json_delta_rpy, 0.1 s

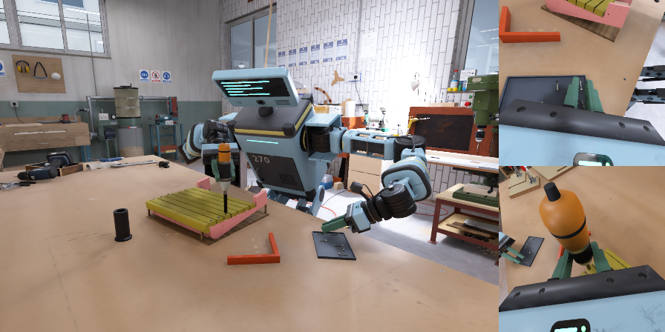R 642 181 944, 51 65 -56, 79 -61 0, 35. L 476 432 791, 22 -83 -51, -97 -26 0, 13. Base. Camera 1240 719 1153, -78 -59 -22, -60 80 0

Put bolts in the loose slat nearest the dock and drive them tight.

{"right": {"grip": 0.00}}
